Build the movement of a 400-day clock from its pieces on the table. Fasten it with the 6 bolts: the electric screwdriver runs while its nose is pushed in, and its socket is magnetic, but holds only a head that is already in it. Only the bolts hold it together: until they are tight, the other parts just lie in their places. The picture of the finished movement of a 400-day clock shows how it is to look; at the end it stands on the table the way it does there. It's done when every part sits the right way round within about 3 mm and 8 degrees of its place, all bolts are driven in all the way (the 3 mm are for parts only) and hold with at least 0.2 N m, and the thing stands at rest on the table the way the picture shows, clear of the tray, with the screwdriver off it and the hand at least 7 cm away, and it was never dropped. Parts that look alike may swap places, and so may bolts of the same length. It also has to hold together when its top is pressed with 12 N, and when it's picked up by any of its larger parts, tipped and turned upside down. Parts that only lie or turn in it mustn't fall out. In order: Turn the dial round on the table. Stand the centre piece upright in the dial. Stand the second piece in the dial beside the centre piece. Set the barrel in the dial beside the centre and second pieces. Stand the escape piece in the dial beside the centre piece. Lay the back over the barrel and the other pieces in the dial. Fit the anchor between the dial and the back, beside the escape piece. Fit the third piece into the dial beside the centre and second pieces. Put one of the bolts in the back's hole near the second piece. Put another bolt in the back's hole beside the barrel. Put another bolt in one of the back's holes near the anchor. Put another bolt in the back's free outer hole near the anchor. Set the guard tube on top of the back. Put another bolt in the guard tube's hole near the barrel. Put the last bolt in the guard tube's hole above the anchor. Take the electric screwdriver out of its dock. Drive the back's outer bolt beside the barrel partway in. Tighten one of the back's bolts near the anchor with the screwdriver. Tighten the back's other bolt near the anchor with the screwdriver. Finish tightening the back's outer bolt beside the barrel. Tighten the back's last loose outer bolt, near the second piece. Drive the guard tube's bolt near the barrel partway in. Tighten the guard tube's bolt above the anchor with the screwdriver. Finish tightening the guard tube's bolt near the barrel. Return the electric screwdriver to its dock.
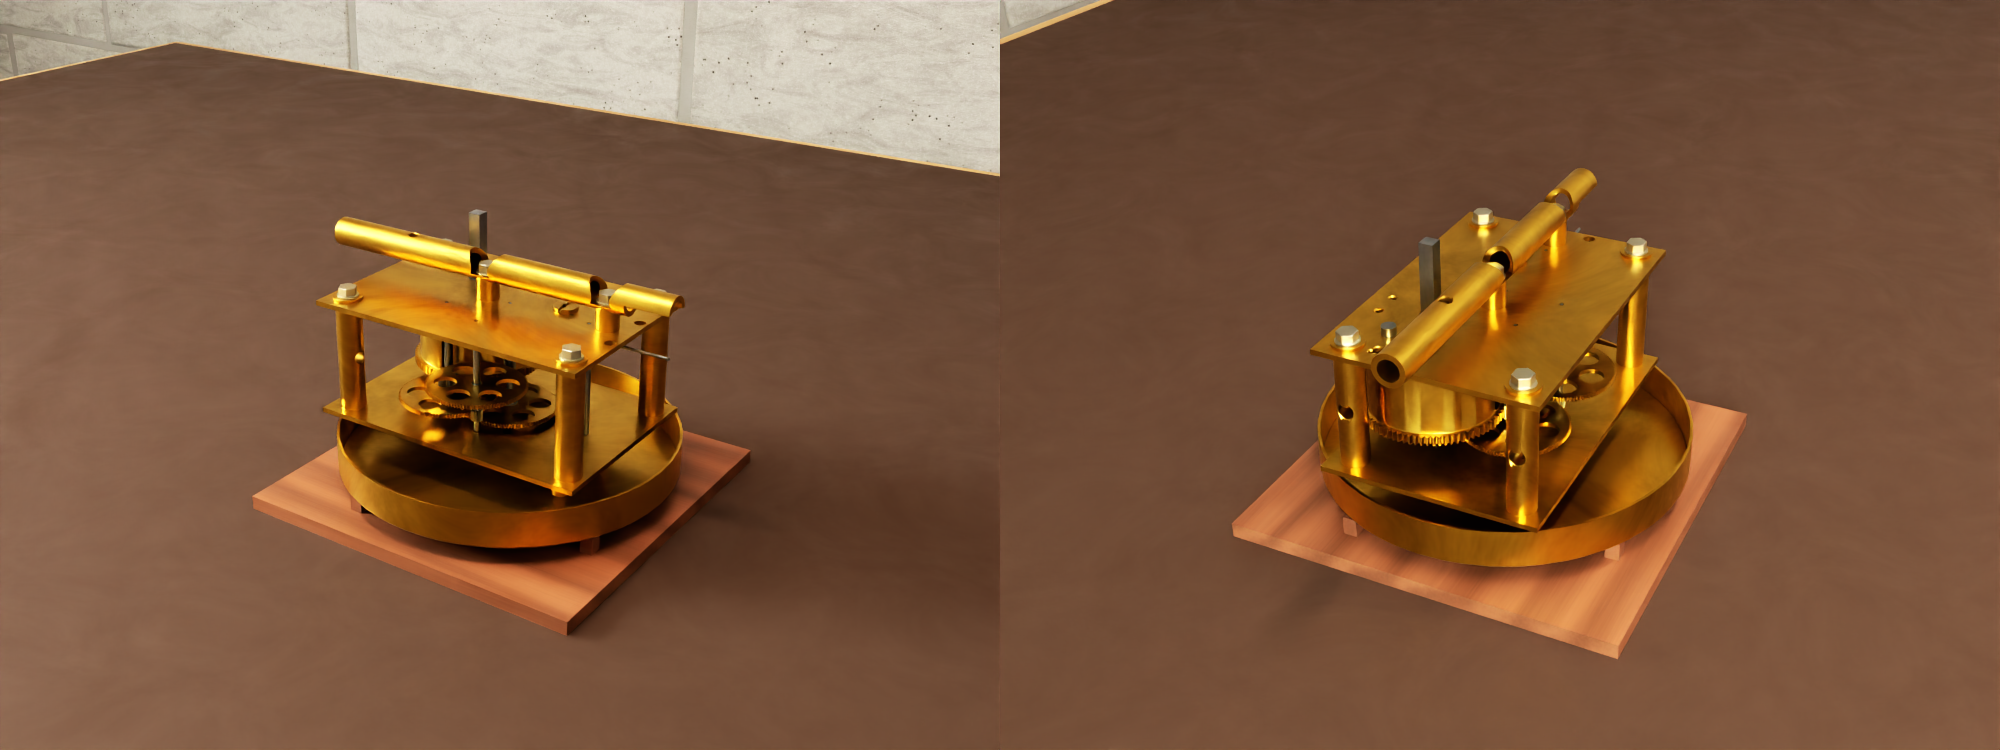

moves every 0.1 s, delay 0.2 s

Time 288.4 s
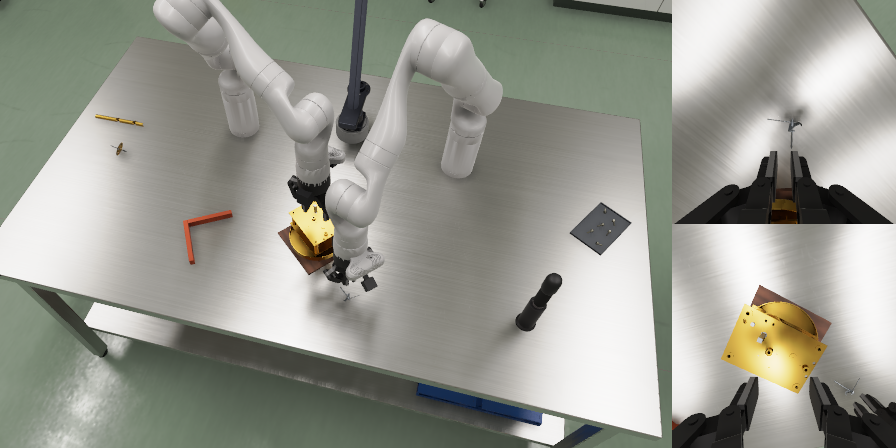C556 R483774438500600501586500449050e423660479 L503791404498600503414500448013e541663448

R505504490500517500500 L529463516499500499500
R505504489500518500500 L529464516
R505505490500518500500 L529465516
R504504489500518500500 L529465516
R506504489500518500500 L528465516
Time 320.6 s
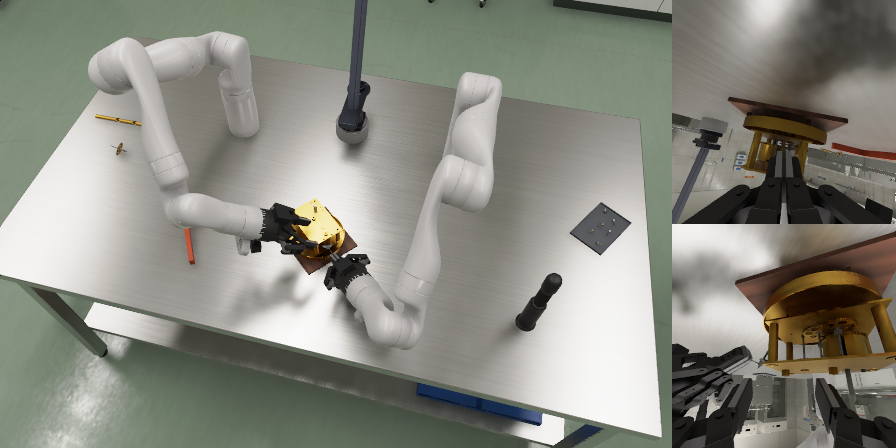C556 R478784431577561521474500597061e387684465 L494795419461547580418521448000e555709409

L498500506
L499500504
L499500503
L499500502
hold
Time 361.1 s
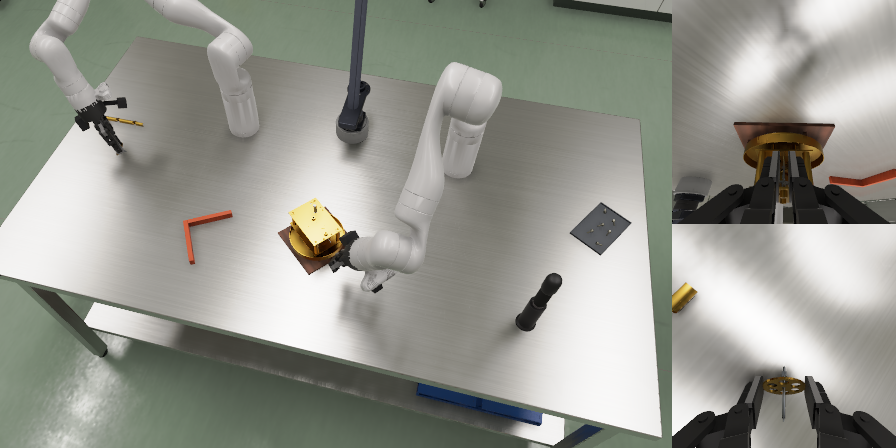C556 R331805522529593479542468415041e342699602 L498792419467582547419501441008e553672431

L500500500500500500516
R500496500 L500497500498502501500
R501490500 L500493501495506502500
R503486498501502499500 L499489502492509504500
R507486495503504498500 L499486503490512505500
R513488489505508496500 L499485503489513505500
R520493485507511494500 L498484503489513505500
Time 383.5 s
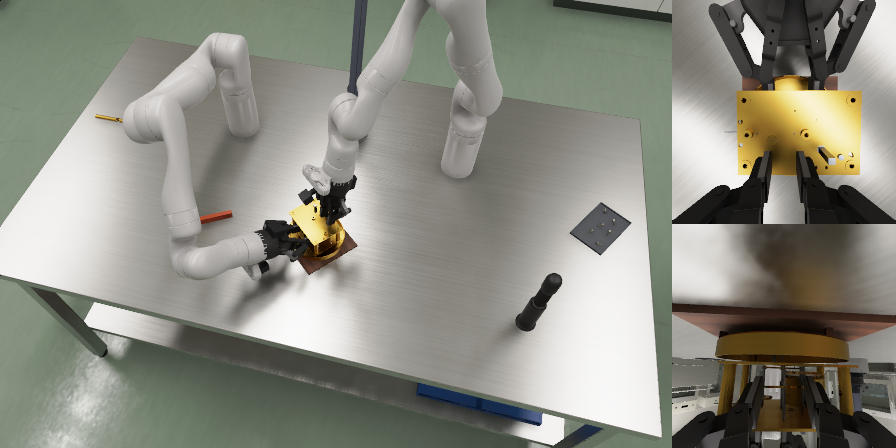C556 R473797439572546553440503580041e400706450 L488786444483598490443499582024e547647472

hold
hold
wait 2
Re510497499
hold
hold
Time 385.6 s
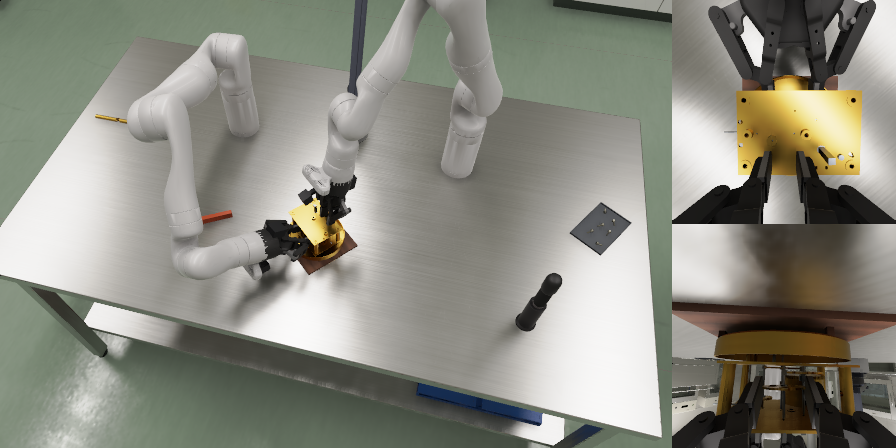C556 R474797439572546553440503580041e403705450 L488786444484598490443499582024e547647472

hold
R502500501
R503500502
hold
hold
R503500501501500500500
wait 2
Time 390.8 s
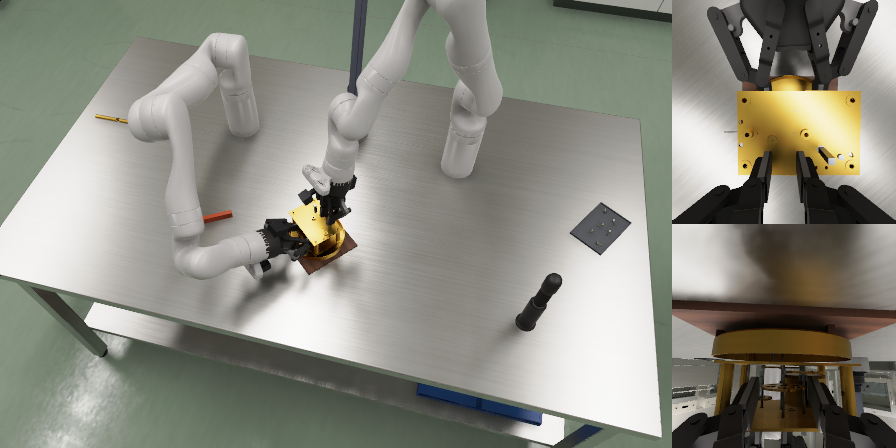C556 R475796440571546553439502580048e403705450 L488786444484598490443499582024e547647472

R500500499
hold
hold
hold
hold
hold
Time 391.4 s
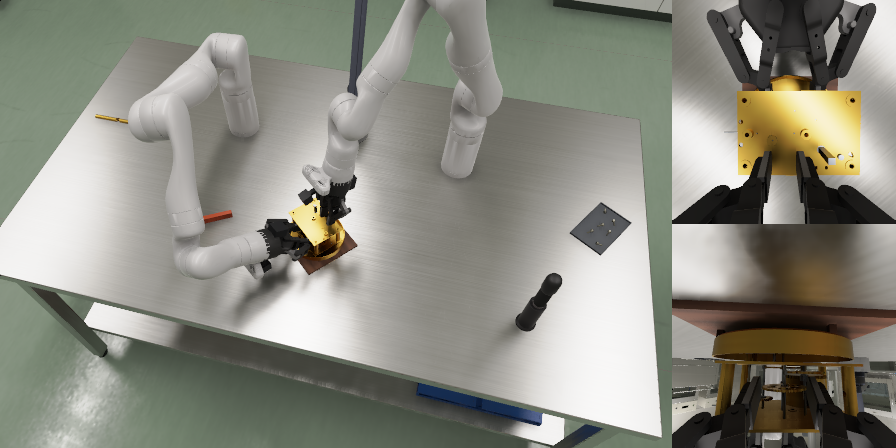C556 R475797440571546553440502580045e403705450 L488786444484598490443499582024e547647472

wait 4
R498500499 L500499500
R495500497 L500495500
R491501493 L500485500
R487501490 L501476500500499501516
R483500487 L508471500500497501500
R482500487 L518471501501493500500
R487500490 L529473501503489500500
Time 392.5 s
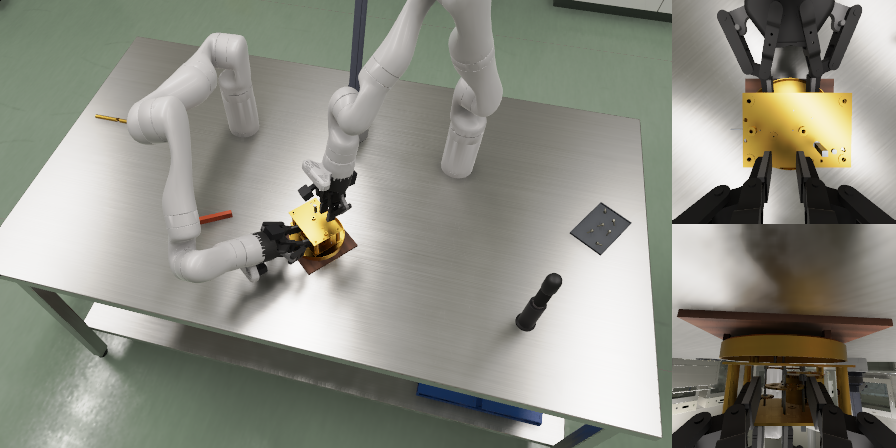C556 R471797437571546553440502580045e402706450 L488781445483598489443499582024e551645475

R494501495 L539476501504485500500
L546480500504483500500
L547483501504483500500
R500499500 L546487501504484500500
L543489502503485500500
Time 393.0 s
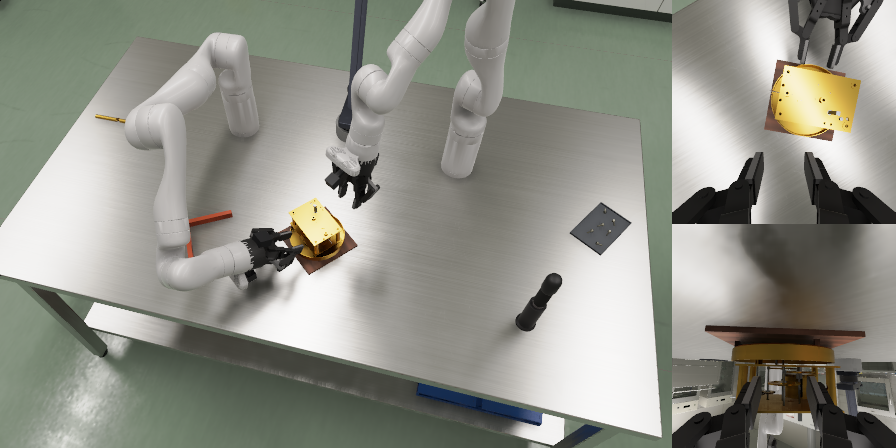C556 R466797433571546553440502580045e400710449 L504767445485598490427496568040e568638486

L546491502503484500500
L549491501504483500500
L551492501504482500500
L552493501504482500500
L553495501504482499500
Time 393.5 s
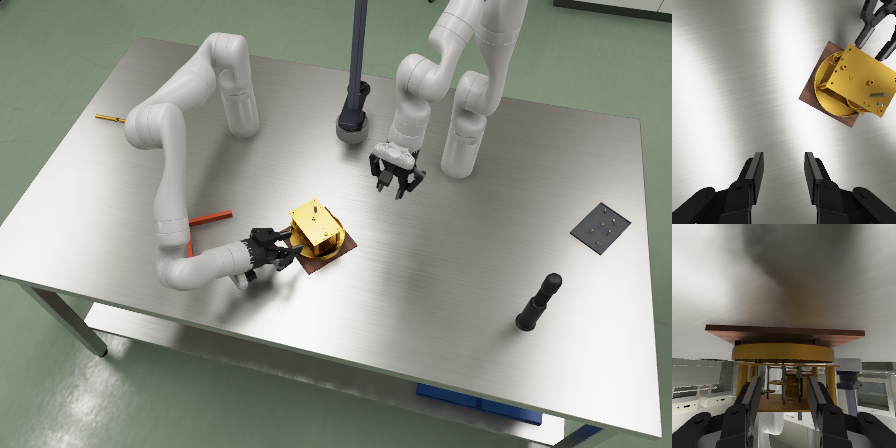C556 R466797433571546553440502580045e400710449 L529761446486599492410491543040e581635501

L554497501503482499500
L554498502503482499500
L553499502503482499500
L552500501503482499500
L551501501503482499500
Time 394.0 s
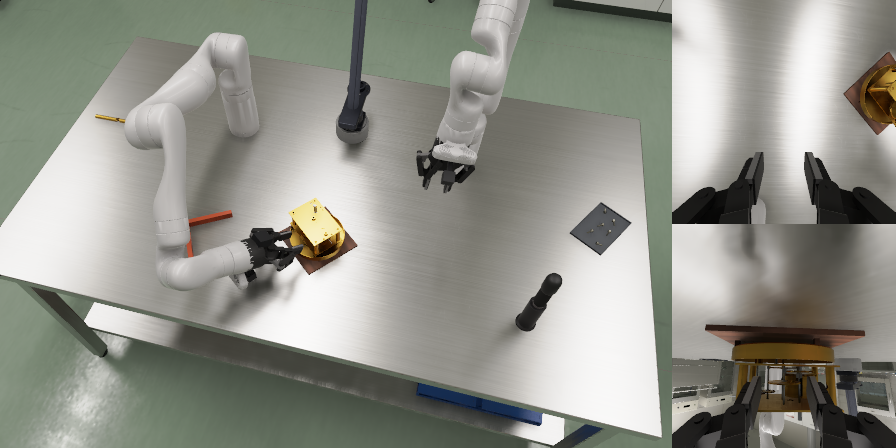C556 R466797433571546553440502580045e400710449 L557759447488599493401489511040e587636515

L551501500503482499500
L551502501503483499500
L551503501503483498500
L551503501503482498500
L552504500502482498500
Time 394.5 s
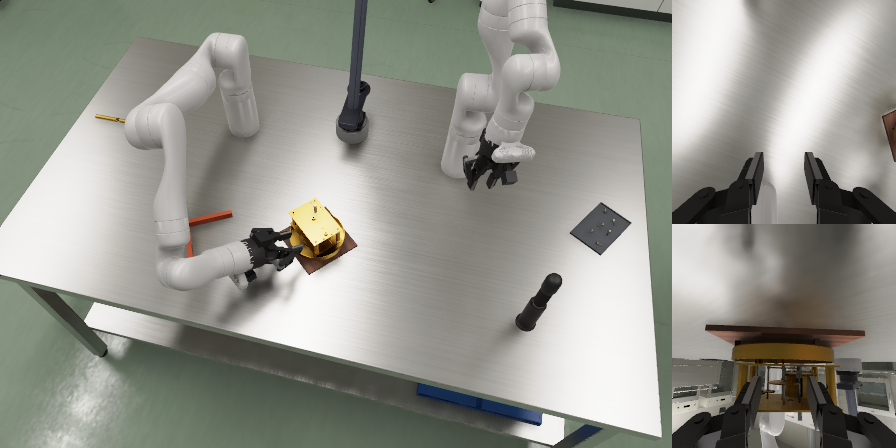C556 R466797433571546553440502580045e400710449 L583759448490599495403489479040e585636519

L554506500502482499500
L555507501502481499500
L554508501502481498500
L549509502502483498500
L545510501502485498500
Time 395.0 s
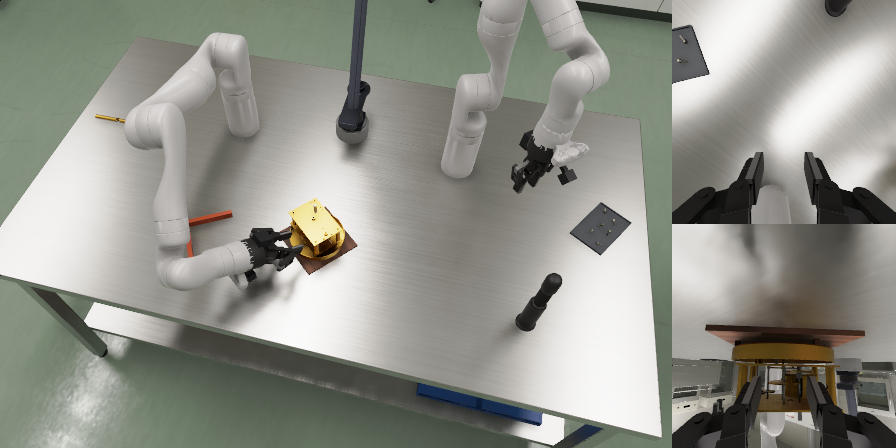C556 R466797433571546553440502580045e400710449 L611761449492600496415491448040e583635507

L546511502502484499500
L549513502502482499500
L550515501502482498500
L550518501501482498500
L550521501501481498500
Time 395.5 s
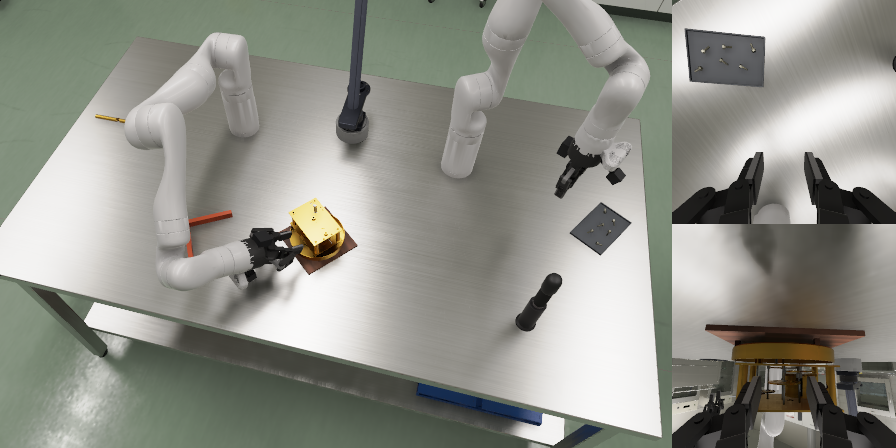C556 R466797433571546553440502580045e400710449 L636767451495600498435495424040e589637487

L548524502501481498500e531520456
L544528501501482499500
L539529501501483498500
L527522500500488498500
L515513500500493499500
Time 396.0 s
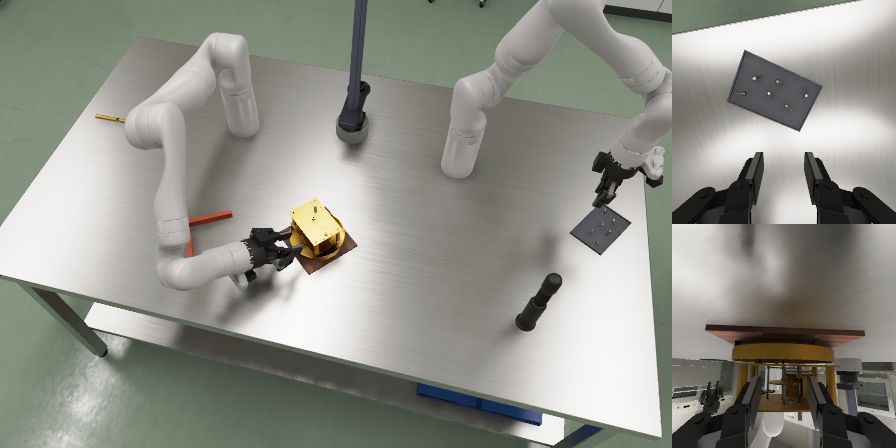C556 R466797433571546553440502580045e400710449 L661779452497600500464499407040e605647464

L507505500
hold
L500499499499500499500
hold
hold
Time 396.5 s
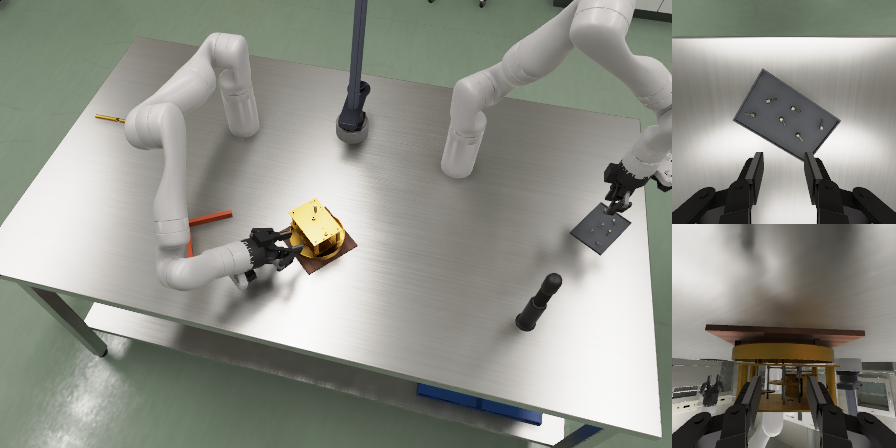C556 R466797433571546553440502580045e400710449 L670785452498600500475500403040e612652457

hold
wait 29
L500500500500500500484
L500499500500504500500
L500497500500509500500
L500495499500514500500
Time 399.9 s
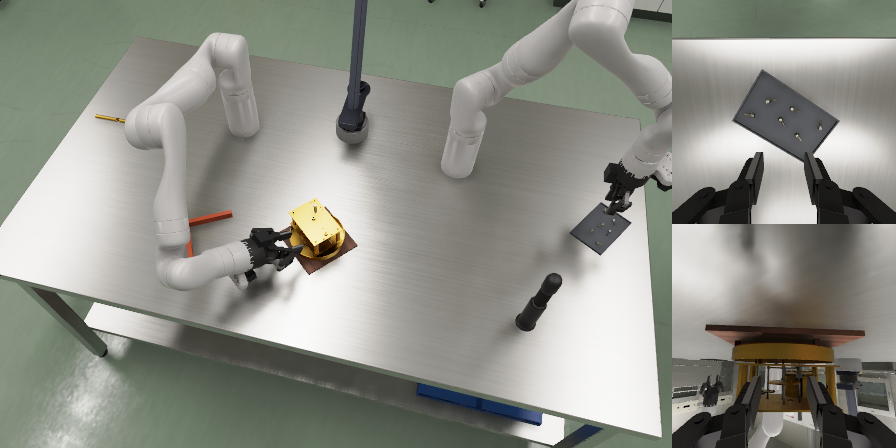C556 R466797433571546553440502580045e400710449 L669785452499600500476499403040e612652457

L499494499500517501500
L499494498500518501500
L500494498500518500500
L499494497500518500500
L499494497500518501500
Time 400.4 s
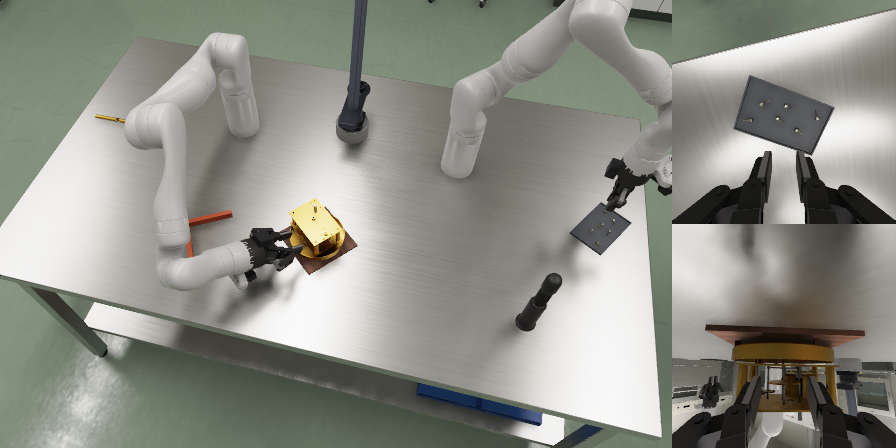C556 R466797433571546553440502580045e400710449 L669783452498600500452499412024e612650461

L499494497500518501500
L499495497500519500500
L499495497500519500500
L499495496500519501500
L498496495500519501500
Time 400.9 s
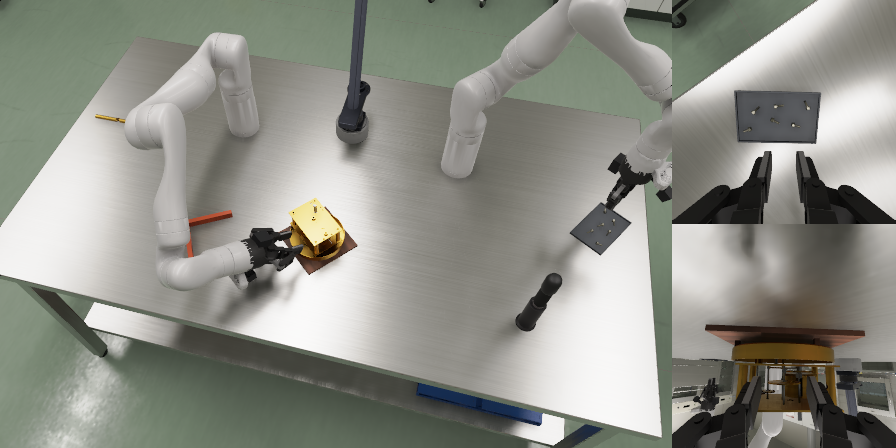C556 R466797433571546553440502580045e400710449 L669780450498600501426499433024e612648465

L498497494500519501500
L498498495500519500500
L498498495500518500500
L498499494500518501500
L499501494499518501500
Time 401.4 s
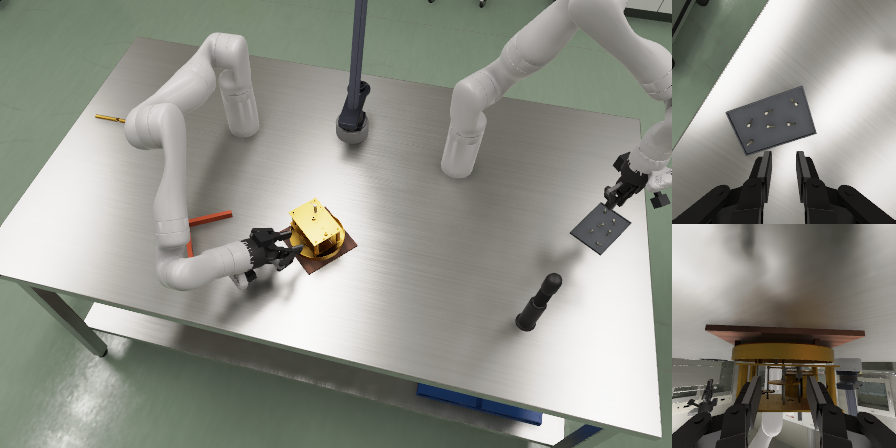C556 R466797433571546553440502580045e400710449 L668778447497600502407498462024e613647467

L499503495499518501500
L498503495500518501500
L498503494500518500500
L499504495500518500500
L498505496500518501500
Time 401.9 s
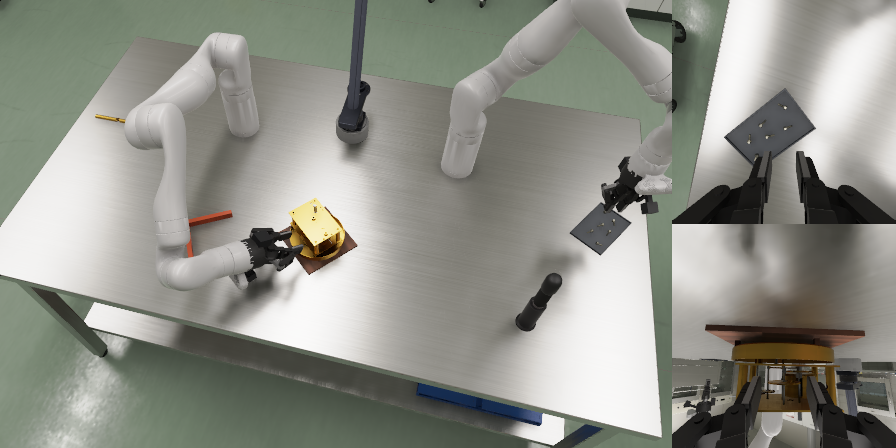C556 R466797433571546553440502580045e400710449 L667778444497600502400497495024e615648468

L499505496499518501500
L499505497499518501500
L499505497499518501500
L498505497499518501500
L499505497500518500500
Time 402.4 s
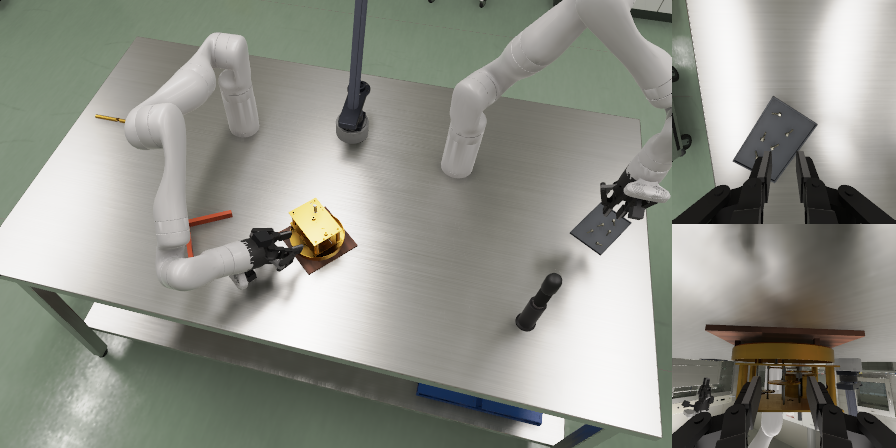C556 R466797433571546553440502580045e400710449 L666781442497600503404496528024e617648469

L499505497500518500500
L500506497499518501500
L500506498499519501500
L499506498499519501500
L500506498499519500500
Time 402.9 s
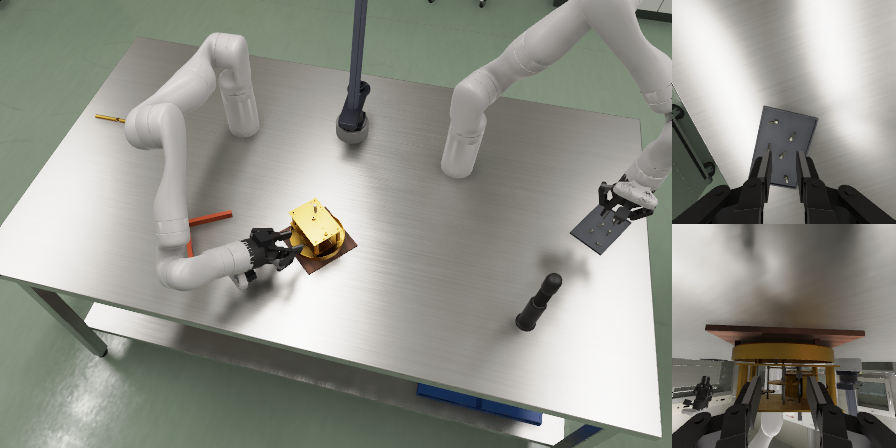C556 R466797433571546553440502580045e400710449 L666784440497600503418495558024e621649470

L500506499499519501500e505503499
L498506497499519501500
L500506499499518500500
L499507499500518501500
L499507499500519501500
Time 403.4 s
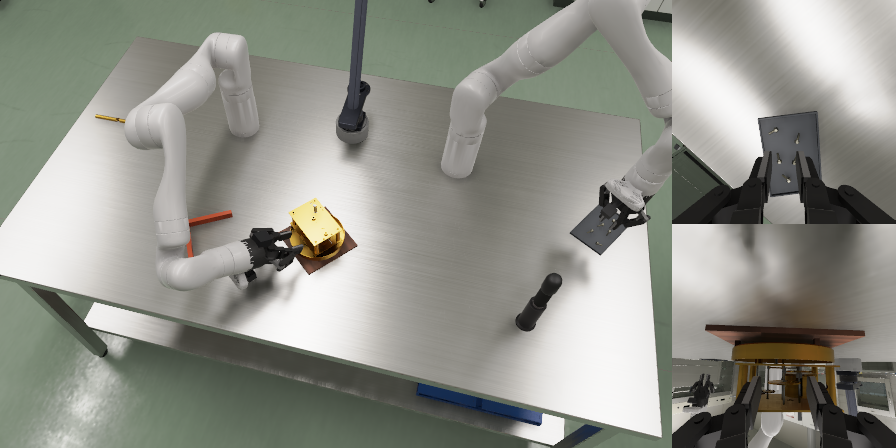C556 R466797433571546553440502580045e400710449 L665787439496600503444496582024e624651470

L499506498499519501500
L500505499499519500500
L500506498499518501500
L500507498499518501500
L500507499499518501500
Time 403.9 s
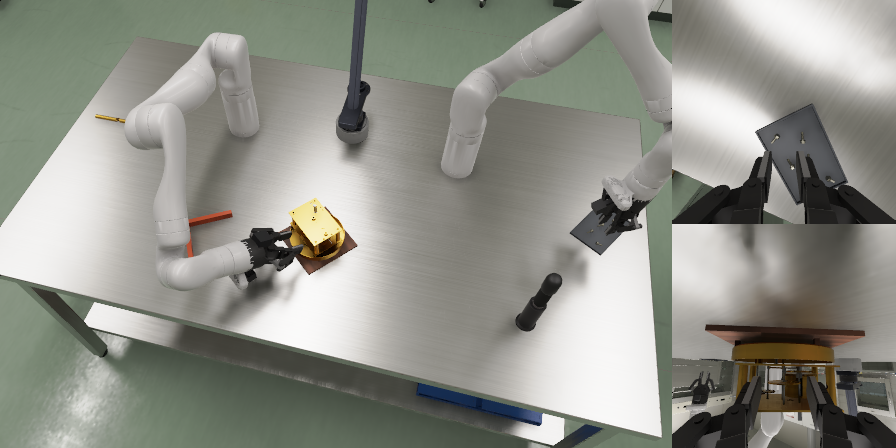C556 R466797433571546553440502580045e400710449 L664790439496600503475496597024e628652471

L499506499499519501500
L500506500499519501500
L500506499499519501500
L500506499499518500500
L499506499499517500500
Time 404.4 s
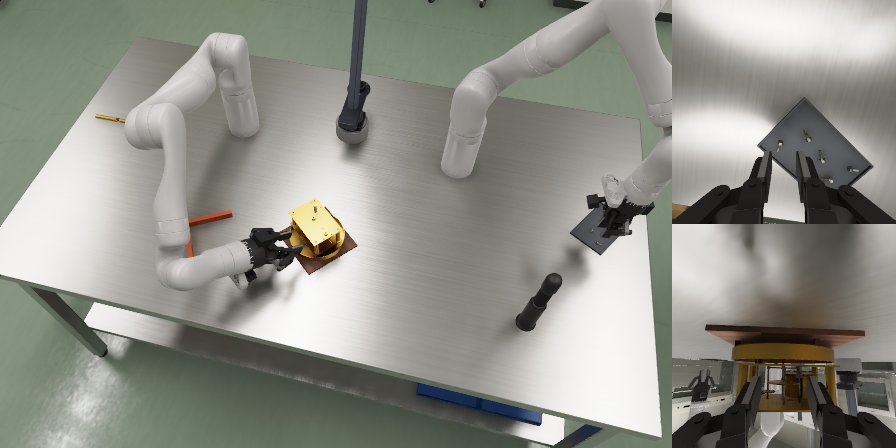C556 R466797433571546553440502580045e400710449 L664793438495600503509498600024e633655472

L499504500499512501500
L500503500499508501500
hold
L500501500500501500500
hold
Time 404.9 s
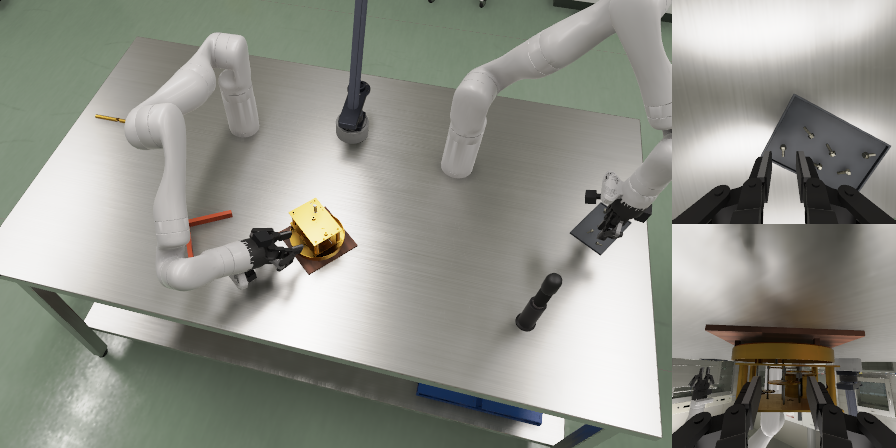C556 R466797433571546553440502580045e400710449 L664796438495600502534500594024e637656474

hold
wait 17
L500502500500500500489
L499505500
L498510501
L498514501500499500500
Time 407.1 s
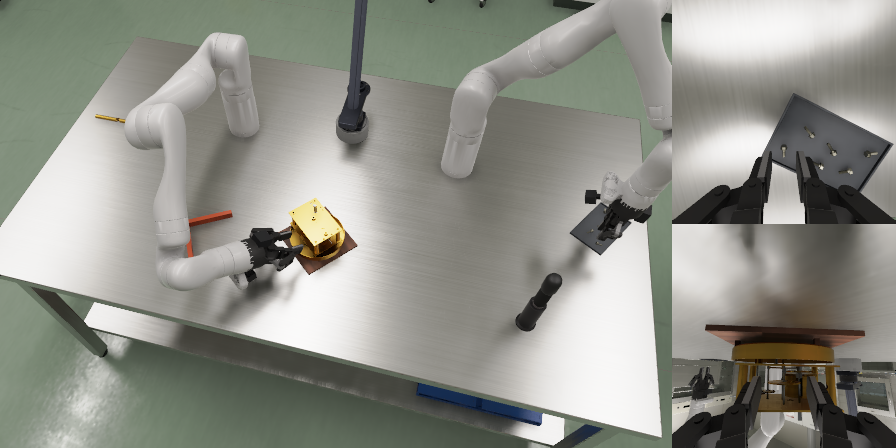C556 R466797433571546553440502580045e400710449 L664796438495600502535500594024e637656474

L498516501
L498516501
L499513500
L499509500
L499505500
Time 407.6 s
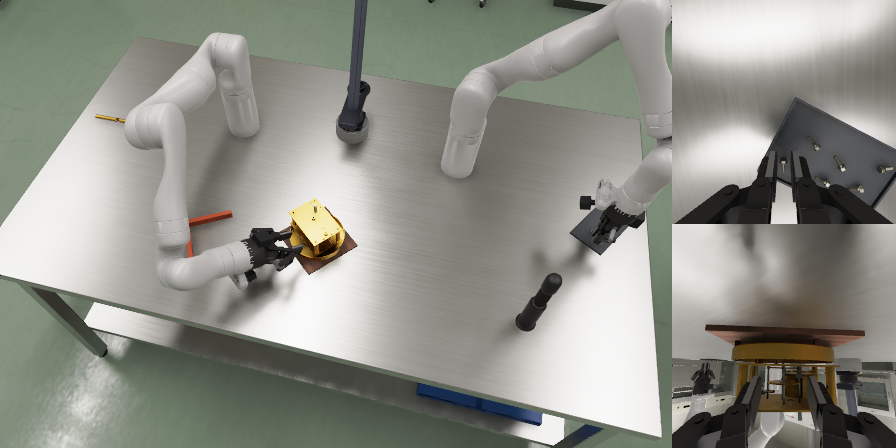C556 R466797433571546553440502580045e400710449 L663803439494600502534500594013e640660471

hold
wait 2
L500500499
hold
hold
Le509502511
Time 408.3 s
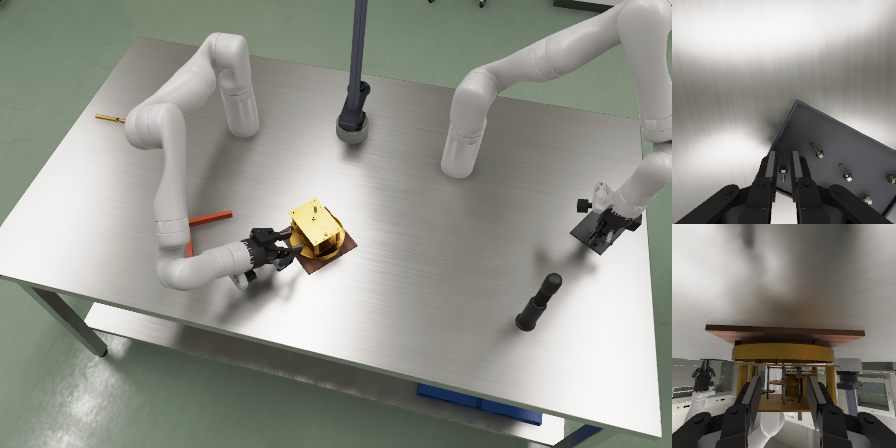C556 R466797433571546553440502580045e400710449 L663806439495600502534500594013e641661470

L500500500500500500487
hold
hold
hold
hold
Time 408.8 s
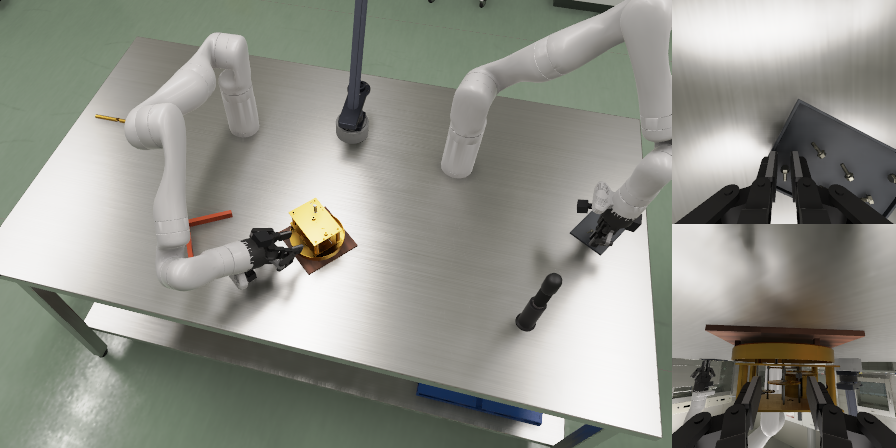C556 R466797433571546553440502580045e400710449 L663806438495600502534500594013e644662473

hold
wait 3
Le504501505
hold
hold
hold
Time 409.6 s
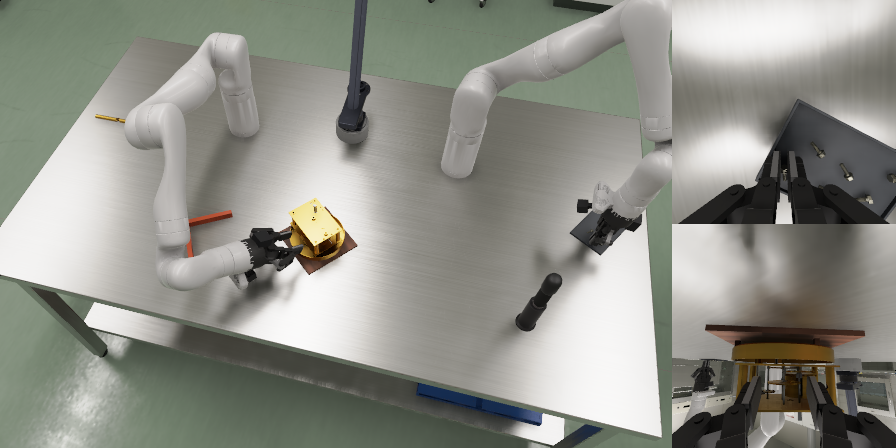C556 R466797433571546553440502580045e400710449 L663806438495600502534500594006e644662474

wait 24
R500500500500500500516 L500500500
R499496502498502500500 L500495500
R498492505495505500500 L499489500
R495485508492508501500 L496479500501501500500
R494482511490510502500 L490474501503502501500
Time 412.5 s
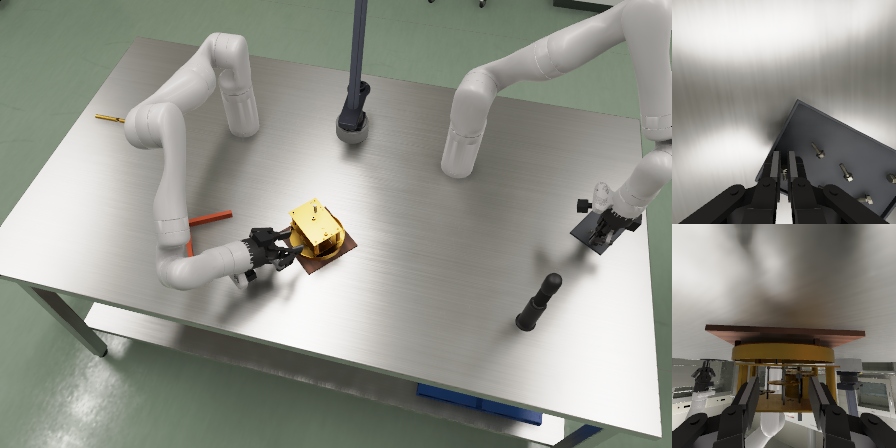C556 R466796434572546552440503580059e400708450 L663806438494600502534500594006e644662474

R493481511489510502500 L480468500505504502500
R493482511489510502500 L471465501508505503500
R493480512488511502500 L463464502509507503500
R493476513487513503500 L459466503510507503500
R492476514487513503500 L455469504510507504500
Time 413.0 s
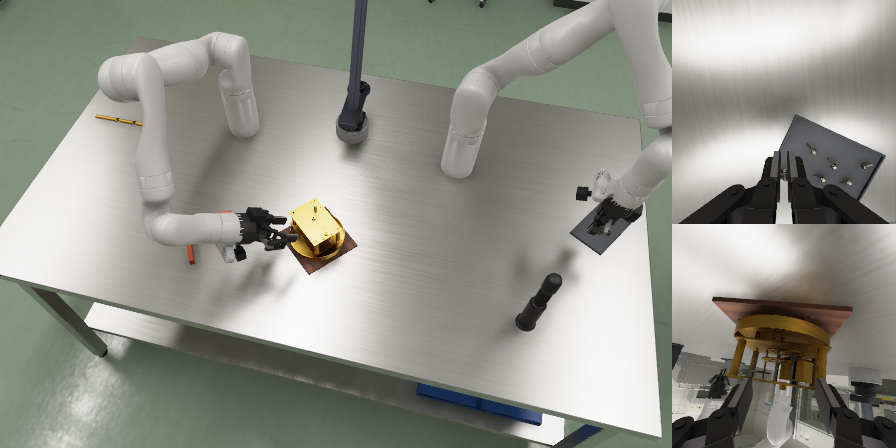C556 R463788439578555531454516587061e391685463 L655791439493599509539495592006e635654477

R492476514487513503500 L453472504510507504500
R492479513488512503500 L452476504510507505500
R493481511489510503500 L451478503510507505500
R493483511490510502500 L451480504510507505500
R493482511490510502500 L449482503510507505500
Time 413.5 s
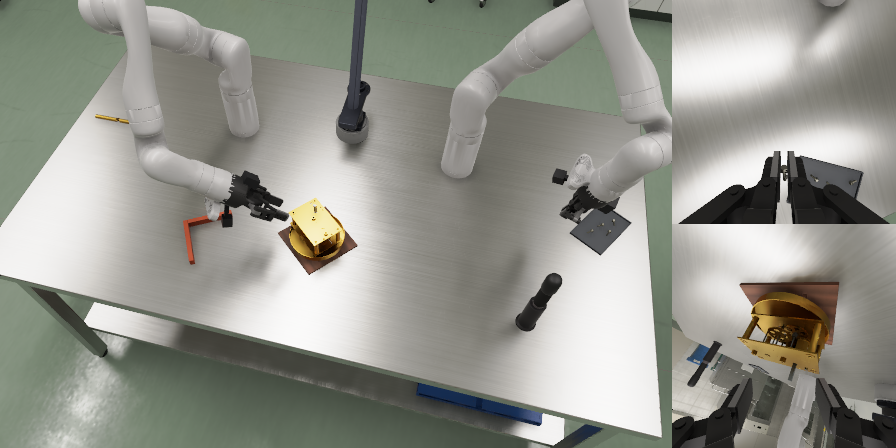C556 R460777446578562500473535590061e386662487 L632775440489596526551483585006e621648475

R495487509492508502500 L449485503510507506500
R497492505495504501500 L449486503509506506500
R498496503498502500500 L449487503509506506500
L448488503509506506500
L448491503510506506500
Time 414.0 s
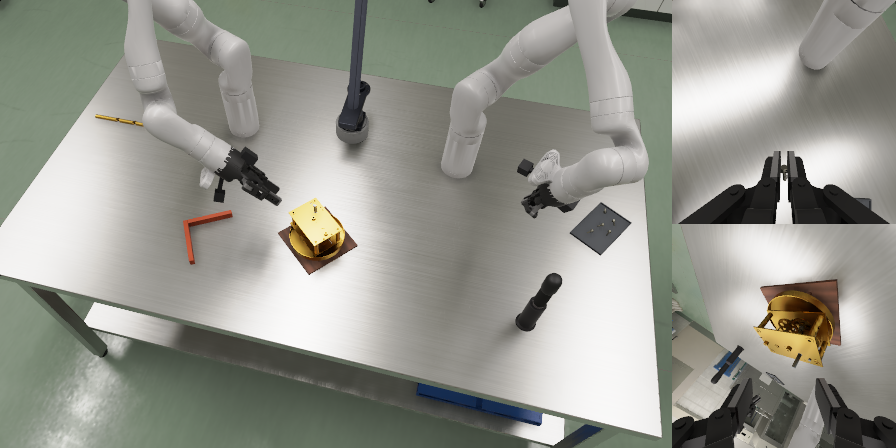C556 R457770450575563479484547587061e386651504 L606766442485589542562475574006e614647469

L447493504510506507500
L446493503509506507500
L446493502509506507500
L445494502509505508500
L445496503509505508500
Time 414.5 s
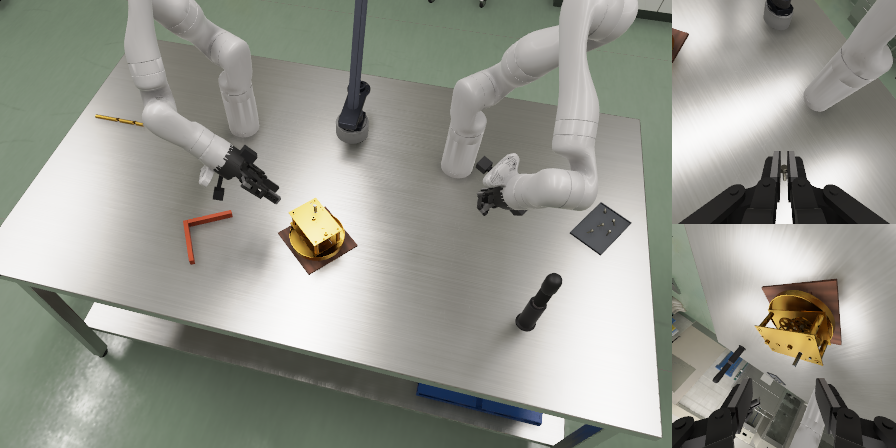C556 R457769451575563479484548586061e386651505 L579761443481579558573471562006e609651457

L444497504509505508500
L445498504509505508500
L446499502508504508500
L446500502508504508500
L446500503508504508500e475526469
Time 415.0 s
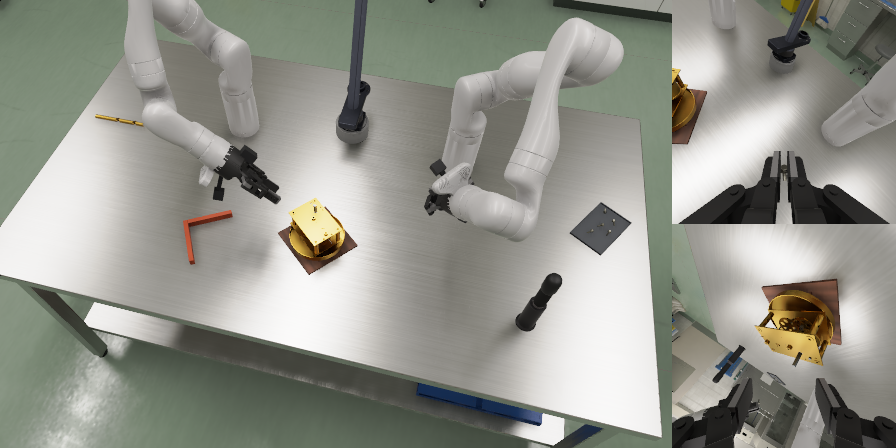C556 R457769451575563479484548586061e386651505 L550758444479566572582473550006e602660440

L447501503509504508500
L447503502509503508500
L446505503508503509500
L446507503508503509500
L447508502508503508500
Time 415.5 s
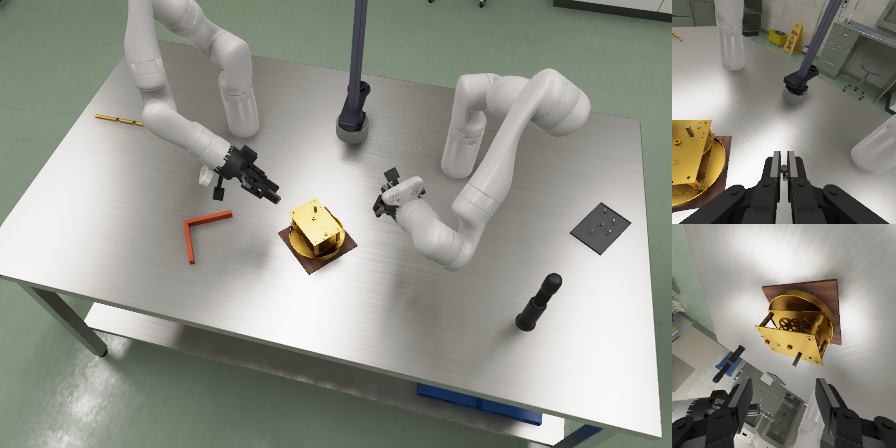C556 R457769451575563479484548586061e386651505 L522759445476551583589478539006e589675424

L449509502508502508500
L450509503508502509500
L450512503508501509500
L449515504508502509500
L450518504508502509500
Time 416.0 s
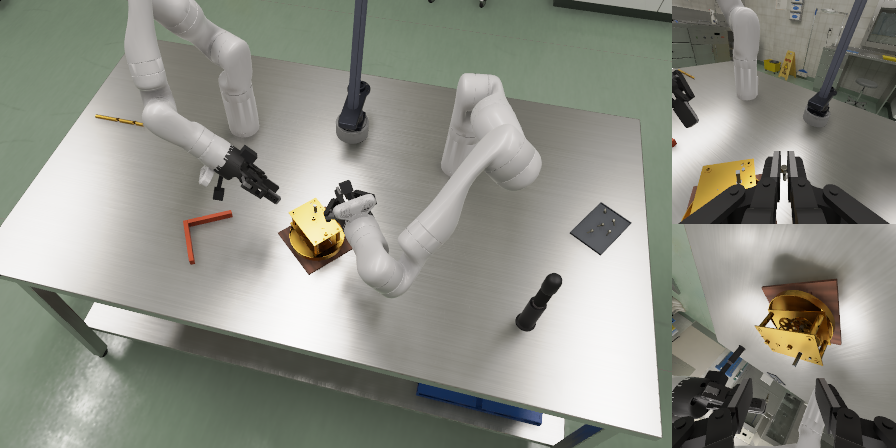C556 R457769451575563479484548586061e386651505 L495763446475535590594487531006e572696411

L453521503508501508500
L462523501507500507500
L473524501505500505500
L486521500502500503500
L495517500
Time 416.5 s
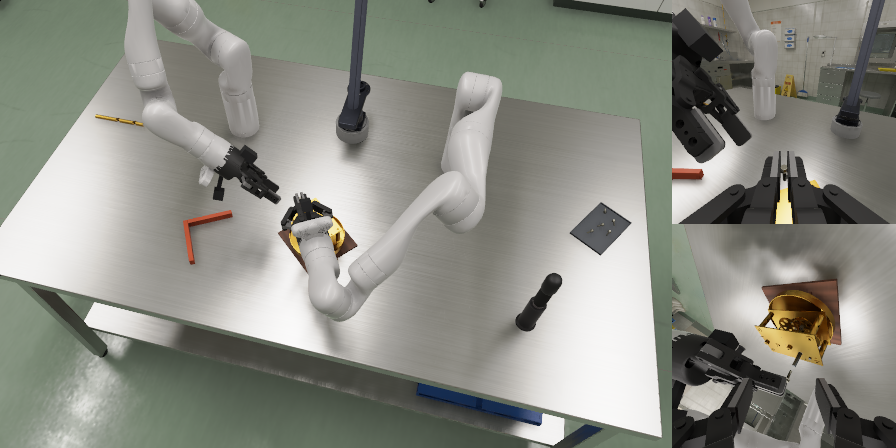C556 R457769451575563479484548586061e386651505 L470772447475518595596497526006e551723407

L500513500
L501510499
L501506499
L500503499
hold
